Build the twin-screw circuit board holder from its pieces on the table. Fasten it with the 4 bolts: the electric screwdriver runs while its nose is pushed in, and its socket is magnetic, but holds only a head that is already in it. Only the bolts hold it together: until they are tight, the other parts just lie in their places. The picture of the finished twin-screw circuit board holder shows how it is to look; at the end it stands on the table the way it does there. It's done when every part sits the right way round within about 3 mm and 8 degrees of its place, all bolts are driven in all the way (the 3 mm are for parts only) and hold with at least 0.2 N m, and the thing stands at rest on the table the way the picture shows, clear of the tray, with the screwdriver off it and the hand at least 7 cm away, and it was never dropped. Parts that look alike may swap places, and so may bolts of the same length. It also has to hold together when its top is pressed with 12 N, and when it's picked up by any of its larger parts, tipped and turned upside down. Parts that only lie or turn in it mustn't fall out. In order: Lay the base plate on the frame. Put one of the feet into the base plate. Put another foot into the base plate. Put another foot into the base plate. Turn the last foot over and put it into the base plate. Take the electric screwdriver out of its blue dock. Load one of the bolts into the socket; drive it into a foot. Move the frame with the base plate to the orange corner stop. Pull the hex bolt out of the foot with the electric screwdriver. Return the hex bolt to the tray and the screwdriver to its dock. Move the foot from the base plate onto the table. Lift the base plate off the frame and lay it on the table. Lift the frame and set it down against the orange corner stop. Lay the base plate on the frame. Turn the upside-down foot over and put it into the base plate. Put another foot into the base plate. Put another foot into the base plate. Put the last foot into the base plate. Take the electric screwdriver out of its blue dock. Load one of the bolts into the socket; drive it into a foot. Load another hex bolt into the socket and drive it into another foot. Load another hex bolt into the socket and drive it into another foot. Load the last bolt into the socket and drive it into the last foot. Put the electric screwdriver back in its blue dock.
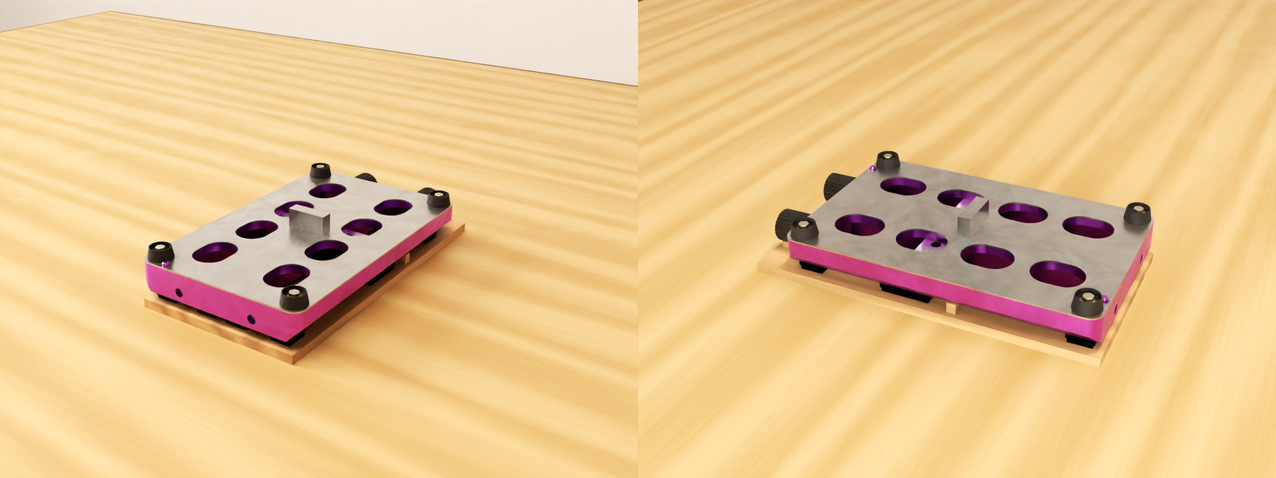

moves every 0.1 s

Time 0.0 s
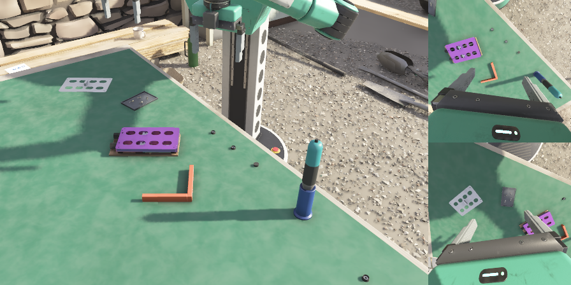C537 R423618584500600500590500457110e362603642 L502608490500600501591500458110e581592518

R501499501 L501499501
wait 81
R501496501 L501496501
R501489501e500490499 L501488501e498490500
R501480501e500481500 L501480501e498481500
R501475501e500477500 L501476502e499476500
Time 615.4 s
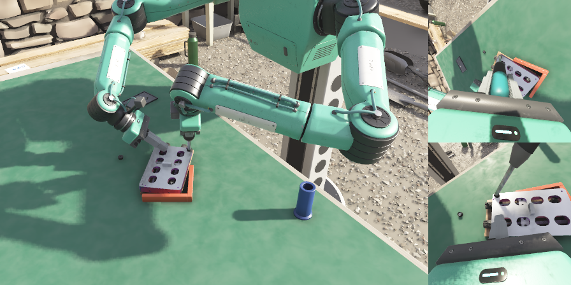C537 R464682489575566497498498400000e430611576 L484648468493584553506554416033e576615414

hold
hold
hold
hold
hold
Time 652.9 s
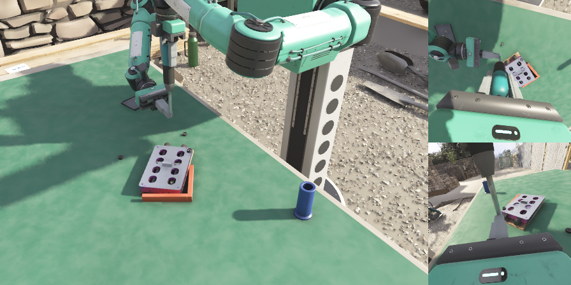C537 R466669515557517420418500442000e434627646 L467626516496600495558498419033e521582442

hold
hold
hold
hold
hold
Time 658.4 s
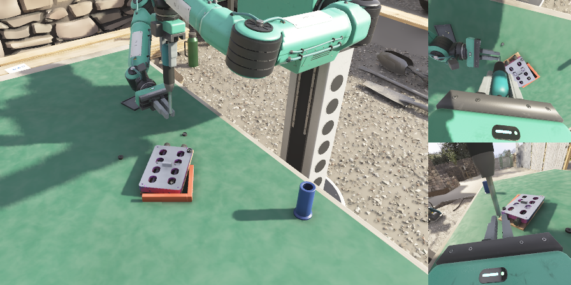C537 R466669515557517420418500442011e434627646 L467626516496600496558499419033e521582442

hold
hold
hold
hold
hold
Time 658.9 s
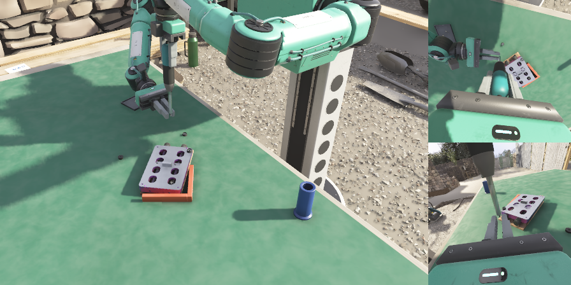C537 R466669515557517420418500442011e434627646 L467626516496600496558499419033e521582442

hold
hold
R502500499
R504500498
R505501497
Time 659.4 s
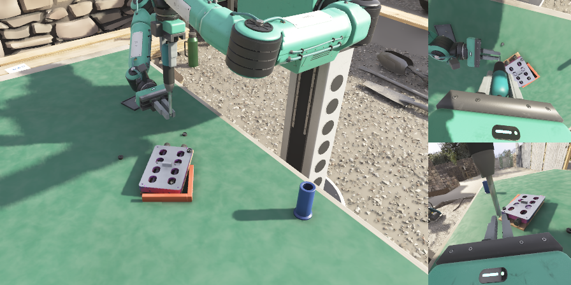C537 R467670515557517420418500442011e434627646 L467626516496600496558499419033e521582442

R505501497
hold
R502500499
hold
hold
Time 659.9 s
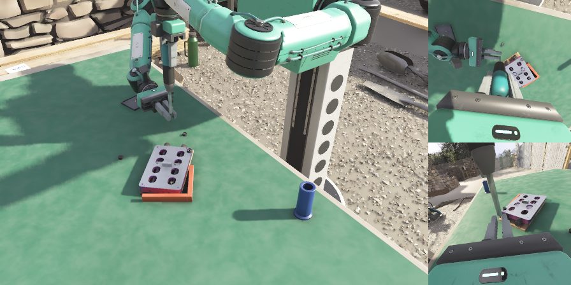C537 R468670514557517420418500442011e434628645 L467626516496600496558499419033e521582442

hold
hold
hold
hold
hold
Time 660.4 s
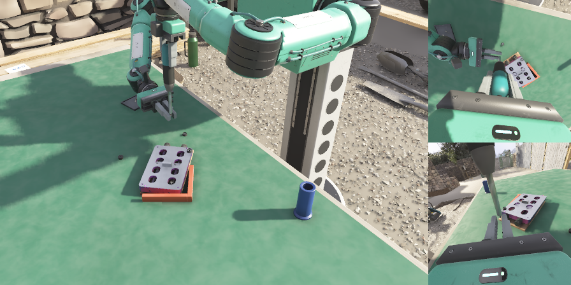C537 R467670514557517420418500442011e434628645 L467626516496600496558499419033e521582442

hold
hold
hold
hold
hold
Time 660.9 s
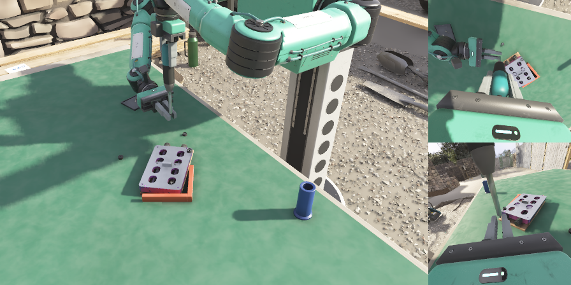C537 R467670514557517420418500442011e434628645 L467626516496600496558499419033e521582442

hold
hold
hold
hold
hold
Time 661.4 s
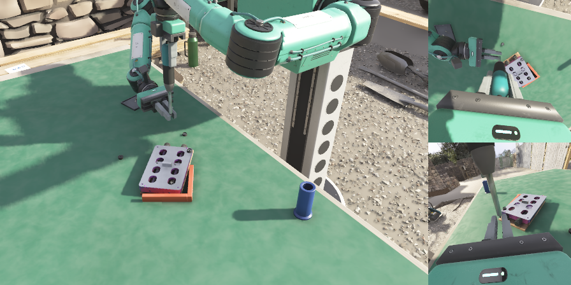C537 R467670514557517420418500442011e434628645 L467626516496600496558499419033e521582442

hold
hold
hold
hold
hold
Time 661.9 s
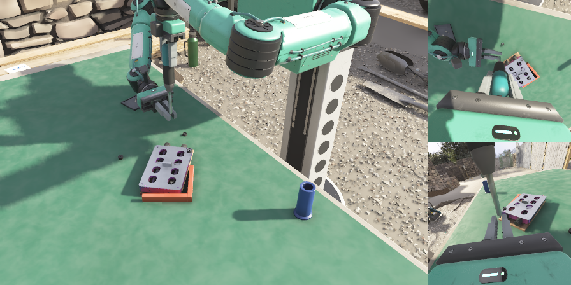C537 R467670514557517420418500442011e434628645 L467626516496600496558499419033e521582442

hold
hold
hold
hold
hold
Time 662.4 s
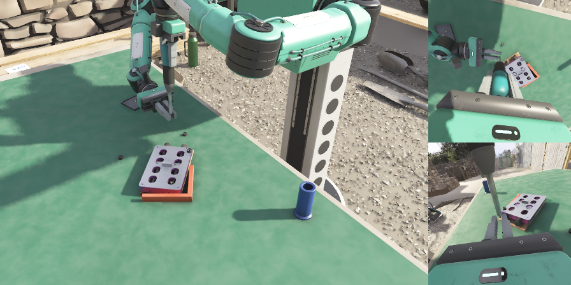C537 R467670514557517420418500442011e434628645 L467626516496600496558499419033e521582442

hold
hold
hold
hold
hold
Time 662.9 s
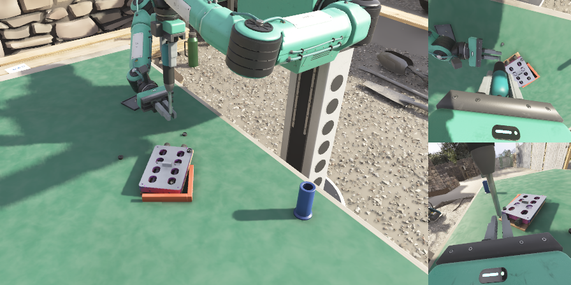C537 R467670514557517420418500442011e434628645 L467626516496600496558499419033e521582442

hold
hold
hold
hold
hold
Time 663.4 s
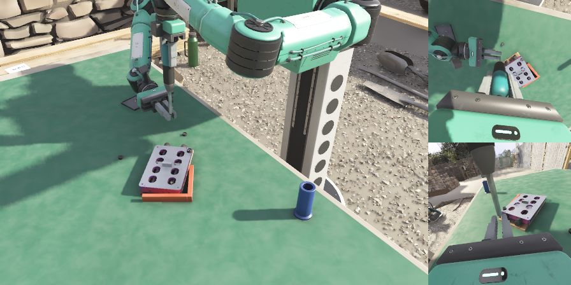C537 R467670514557517420418500442011e434628645 L467626516496600496558499419033e521582442

hold
hold
hold
hold
hold
hold
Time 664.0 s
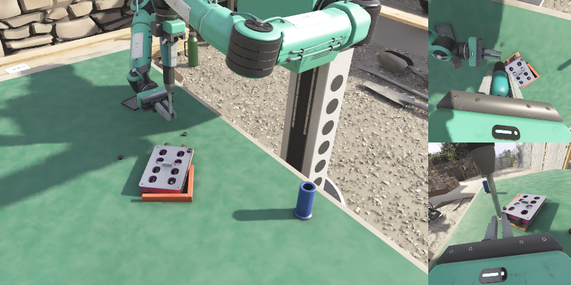C537 R467670514557517420418500442011e434628645 L467626516496600496558499419033e521582442

hold
hold
R501498499
R500498499
R500499499
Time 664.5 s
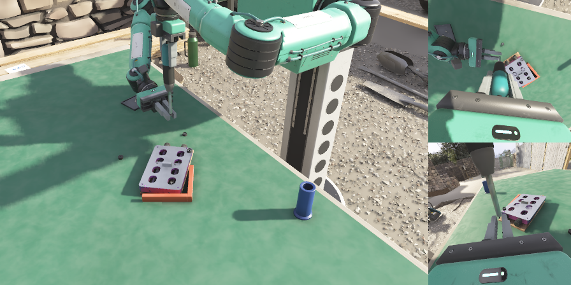C537 R467670514557517420418500442011e434628645 L467626516496600496558499419033e521582442

hold
hold
hold
hold
R501499500500500500489
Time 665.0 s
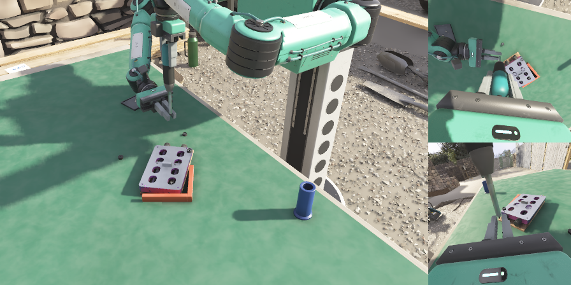C537 R467670514557517420418500442011e434628645 L467626516496600496558499419033e521582442

hold
hold
hold
hold
hold
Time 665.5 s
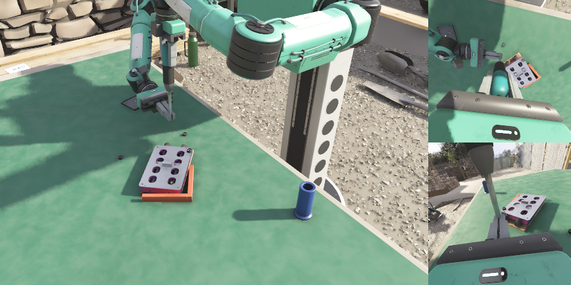C537 R467670514557517419418500443003e434628645 L467625516497600498558500419033e521582441

hold
R501497500
hold
hold
R502497500500500500500
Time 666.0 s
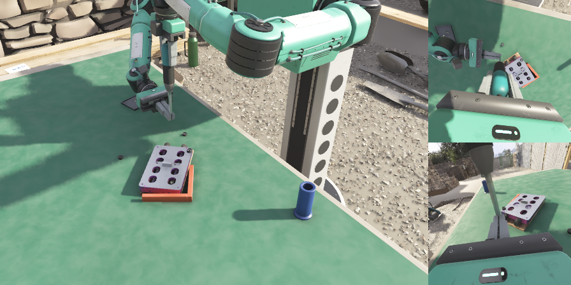C537 R467670514557517420418500442002e434628645 L467625516497600496558499419033e521582442

hold
hold
hold
hold
L501500499
L501498500
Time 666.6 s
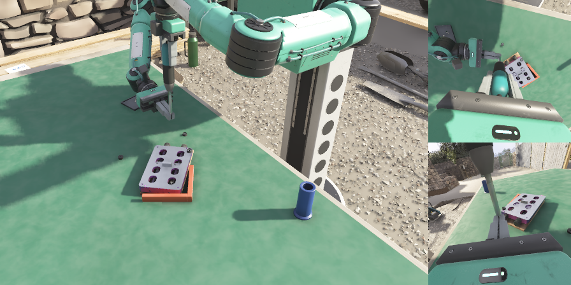C537 R467670514557518420418500442001e434627645 L467625516497600496558499419033e521581442

hold
L501498500
hold
hold
hold
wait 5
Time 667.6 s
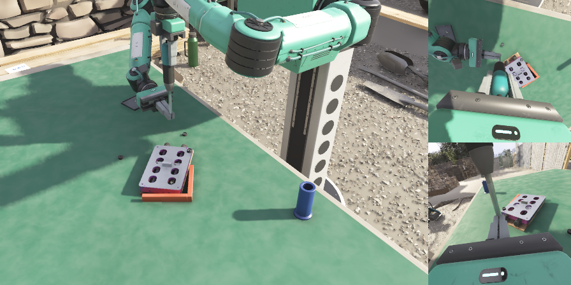C537 R467670514557517420418500442001e434628645 L467625516497600496558498419033e521581442

L501496500
L501495500
hold
hold
hold
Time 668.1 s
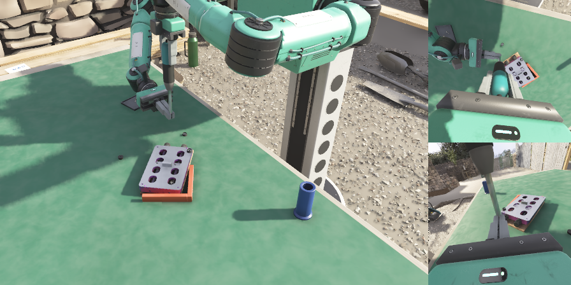C537 R467669514557517420418500442001e434628645 L467624516497600496558498419033e521581442

hold
hold
hold
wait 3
L501495499
L501494499
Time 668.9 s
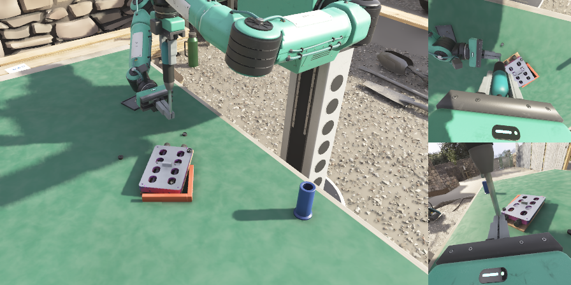C537 R467670514557517420418500442002e434628645 L467624516497600496558499419033e521581442

L501494499
hold
hold
hold
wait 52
R499500503 L502494499
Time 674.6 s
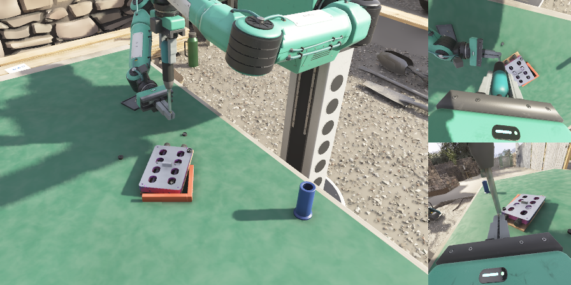C537 R467670514557517420418500442002e434628645 L467623516496600496558499419033e521580442

R494500510 L504485497
R487501519500499504500 L511482490500502500500
R481503527501498513500 L524487479500504500500
R477504529502495522500 L535494469500506500500
R478503526502492529500 L541498464500506500500
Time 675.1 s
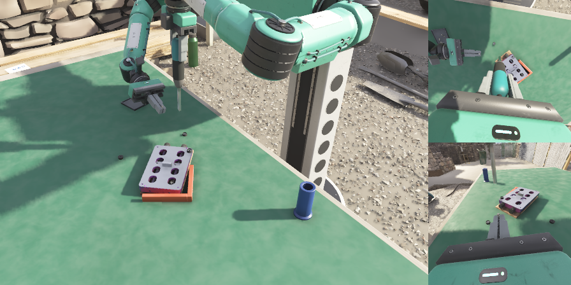C537 R458672526555531423423483438002e435621653 L478618506496600496553499415033e529579434

R480502523503489534500e494464508 L542499464500507500500
R480501523504487535500 L541499464500507499500
R480500524505485534500 L541499463500507499500
R480501524506483532500 L540499463500507499500
R480501523507481531500 L541498463500507500500e556505476
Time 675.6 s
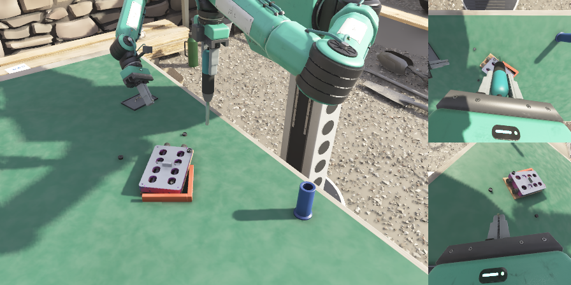C537 R446673538543567440464451420002e434604658 L499618487496600497541499409033e554583418

R480502524508479530500e497479498 L542497463500506500500
R482502524508478529500 L542497463500506500500
R483501524509476527500 L540498464500507499500
R483503524511474525500 L538500464500507499500
R481502523513473523500 L537499463500507500500
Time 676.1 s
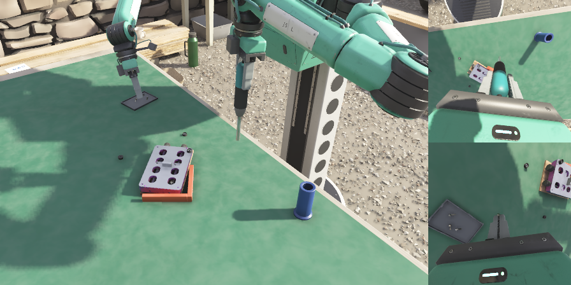C537 R436674551523592467525462411002e433595658 L519618468495600498530500405033e587585410

R482503523514473521500e493488486 L538499462500507500500
R482505522515472520500 L540498463500506500500e565508505
R483510520515473517500e491492481 L540497464499506500500
R486519518514477513500 L540499464500507499500
R490522512510483509500 L539498463500507499500e561505518
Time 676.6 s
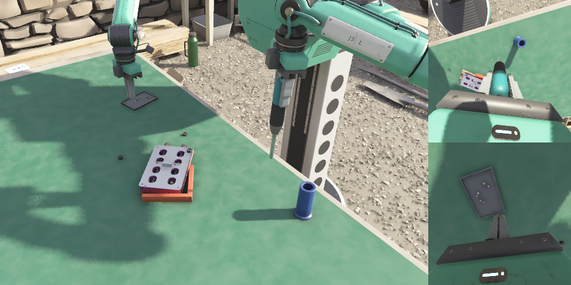C537 R426680561502600497569497428002e429591650 L540618448495600500518501402033e622588414

R497521507505492504500e495506488 L539499464500506500500
R500514503 L537498465499506500500
L533498469499506500500
R501502501 L526502476500505500500
R501500501 L516506486500503500500
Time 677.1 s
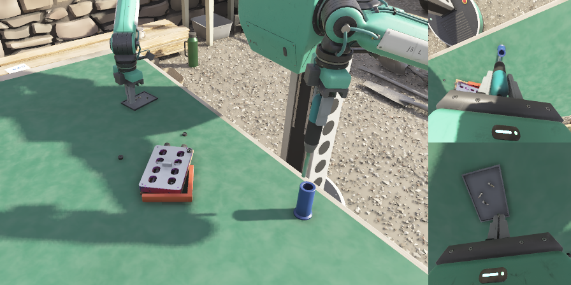C537 R426685562500600500572500431002e428593648 L557619432495600501508501400033e648590426

L508507494
hold
hold
L501498502
hold
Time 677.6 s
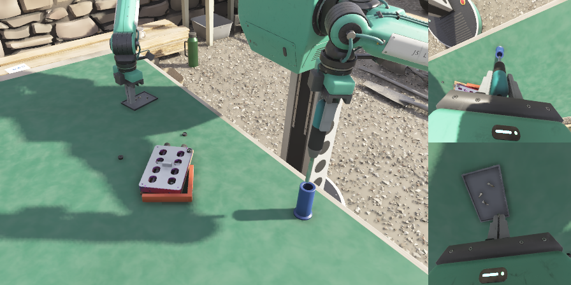C537 R426685562500600500572500431002e428593648 L558621431495600500507501400033e651590428

hold
L500498501
hold
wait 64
R501500501
R501502503
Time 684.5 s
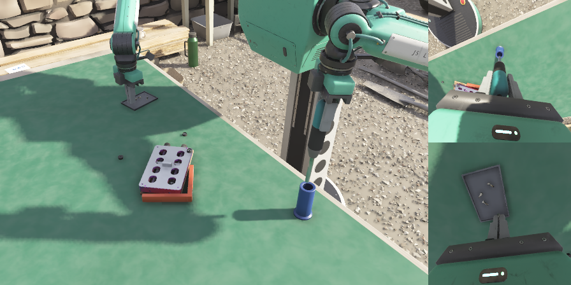C537 R426685562500600500572500431002e428593648 L558621431495600500507501400033e651590428

R502504504
R502505505
R502504504
R502504503
R502504503
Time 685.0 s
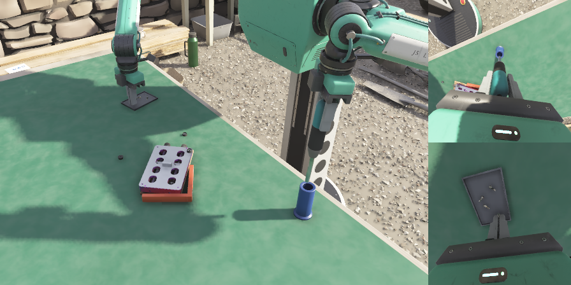C537 R427688564500600500572500431002e429594649 L558621431495600500507501400033e651590428

R502505502
R501505502
R500504501
R500504500
R500503500
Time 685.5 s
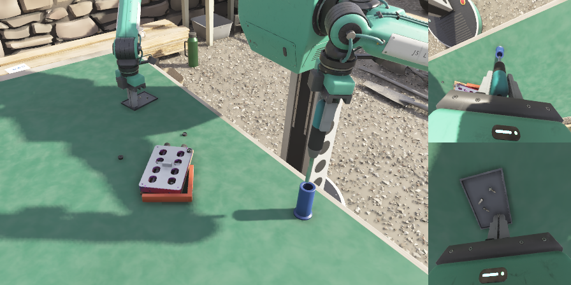C537 R427690564500600500572500431002e428595648 L558621431495600500507501400033e651590428

R500499501
hold
hold
hold
R501499501
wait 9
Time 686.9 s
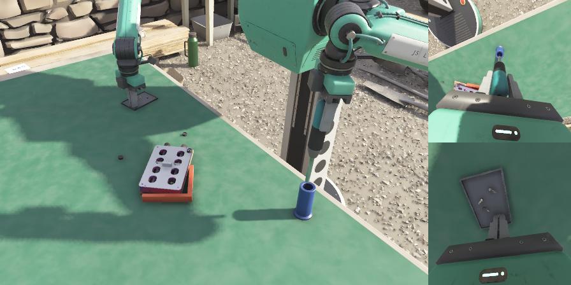C537 R427690564500600500572500431002e428595648 L558621431495600500507501400033e651590428

R501500501500500500514
R501500501500500500508
hold
hold
hold
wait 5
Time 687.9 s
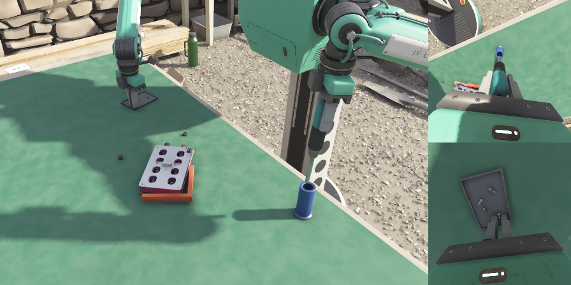C537 R427690564500600500572500431010e428595648 L558621431495600500507501400033e651590428

L501500501
L501506502
L501512502
L501517502
L501519501
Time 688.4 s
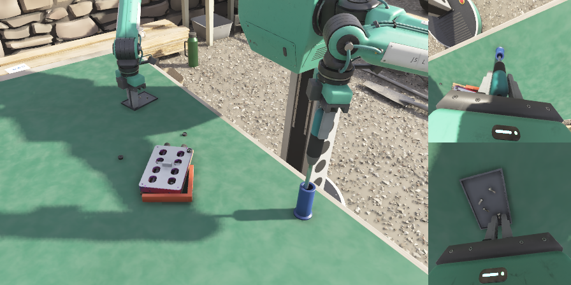C537 R427690564500600500572500431010e428595648 L558628432495600500507501400033e652590429

L501520501
L500521501
L500521502
L500521502
L500520501
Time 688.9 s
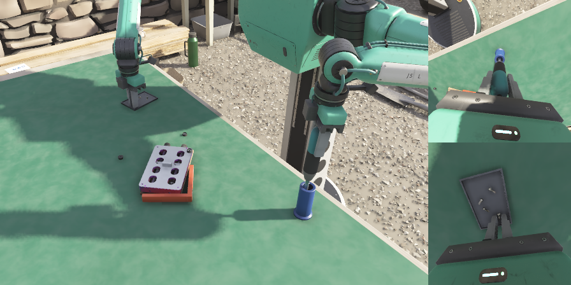C537 R427690564500600500572500431010e428595648 L558640432495600500507501400033e654590430

L500518501
L501514501
L501509501
hold
L500500501
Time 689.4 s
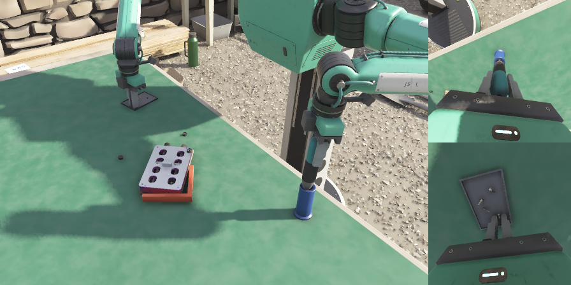C537 R427690564500600500572500431010e428595648 L558646432495600500507501400033e654590430

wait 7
L500502501
L500503501
L500498501
hold
hold
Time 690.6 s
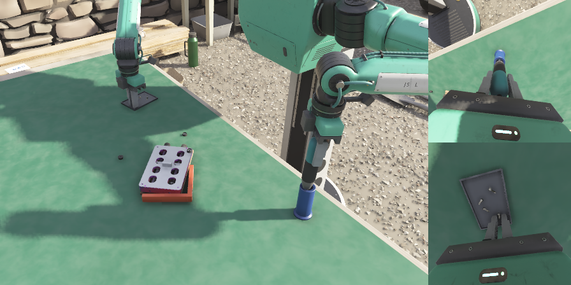C537 R427690564500600500572500431010e428595648 L558646432495600500507501400033e654590430

hold
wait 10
L501499501
L501502500
L501504500
L500498501
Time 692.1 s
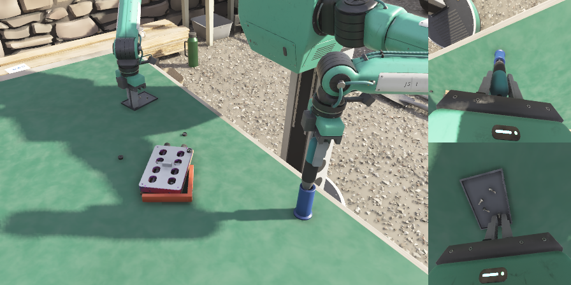C537 R427690564500600500572500431010e428595648 L558646432494600500507501400033e654589430

hold
hold
L501498501
hold
hold
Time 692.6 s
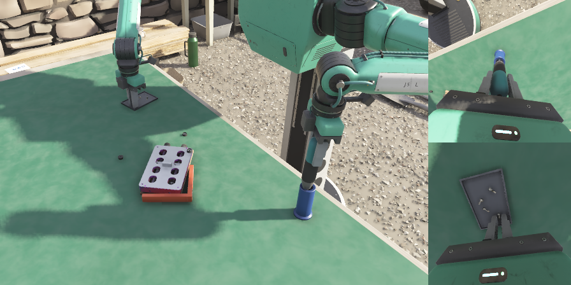C537 R427690564500600500572500431010e428595648 L558646432495600500507501400033e654590430

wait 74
L500500501
hold
L500501500
hold
L501501501
hold
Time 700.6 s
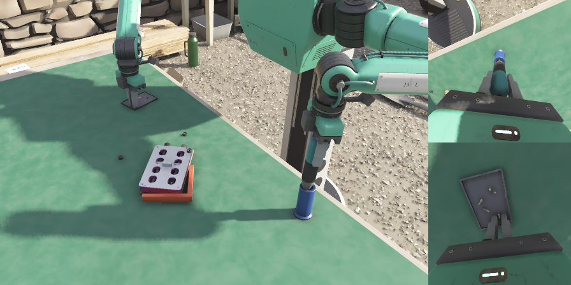C537 R427690564500600500572500431010e428595648 L558646432495600500507501400033e654590430

L500500500
L499500500
L499500501
L500500502
L501500503
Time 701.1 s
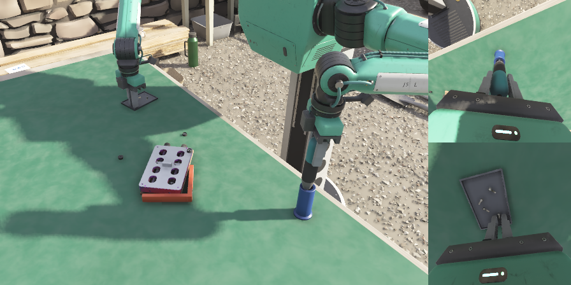C537 R427690564500600500572500431010e428595648 L558646432495600500507500400033e653590430

L501500502
L501500501
L502500501
L502500500
L501500500
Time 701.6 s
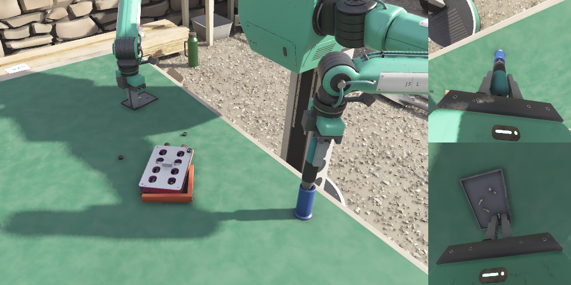C537 R427690564500600500572500431010e428595648 L558646432494600500507501400033e654589430

L501500499
L500500499
hold
L499500499
L498500500
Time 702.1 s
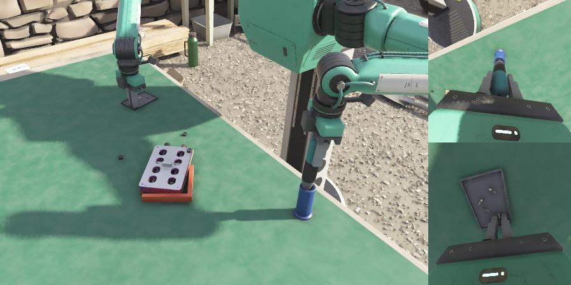C537 R427690564500600500572500431010e428595648 L558646431495600501507502400033e654590430

hold
hold
L498500501
L498500502
hold
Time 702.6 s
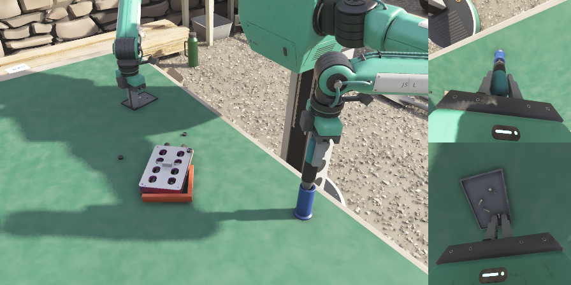C537 R427690564500600500572500431010e428595648 L558646432496600500508500400033e653590429

L499500503
hold
L501500503
hold
L502499502
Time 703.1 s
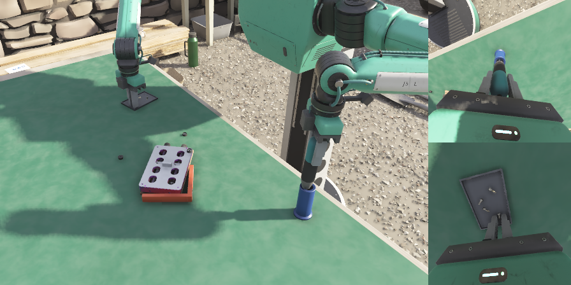C537 R427690564500600500572500431010e428595648 L558646432495600499508500400033e653590430

L503500502
L503500501
L503500501
L503500500
L503500498
